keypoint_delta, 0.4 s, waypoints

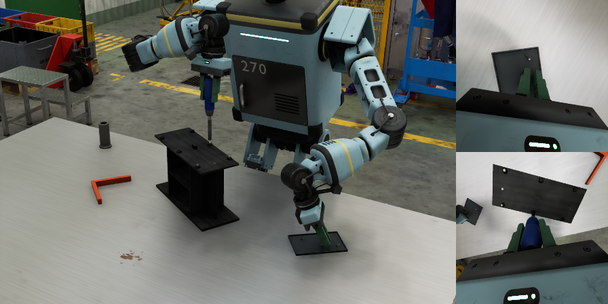R -52 620 1703, -7 99 -11, -84 0 55, 29. L 279 939 1428, 43 90 -9, -20 0 -98, 10. Base. Camera 966, 0 42 91, 100 -1 0

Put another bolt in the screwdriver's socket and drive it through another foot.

R500502500476499515525499484 L500499500499502497501501505 B500500500
